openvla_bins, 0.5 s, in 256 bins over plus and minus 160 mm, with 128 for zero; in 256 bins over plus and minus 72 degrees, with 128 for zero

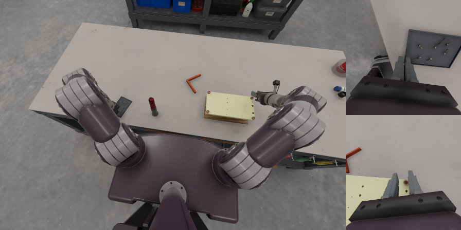R 531 -139 906, -7 -37 93, 100 -7 4, 28. L -386 3 973, 0 40 92, 50 -80 34, 7. Base. Camera 929, 0 -40 -92

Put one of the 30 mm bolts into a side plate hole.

128 128 128 128 128 128 75 128 118 106 128 128 128 26 128 128 128
